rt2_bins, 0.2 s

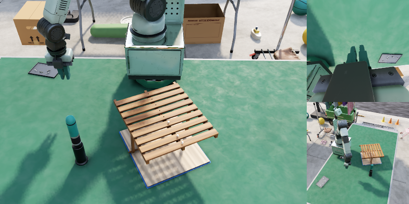R 225 -360 175, -12 0 -99, 3 -100 0, 11. Camera 1165 22 910, -73 -2 -68, -2 100 0

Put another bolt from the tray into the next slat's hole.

0 106 112 120 128 125 156 225
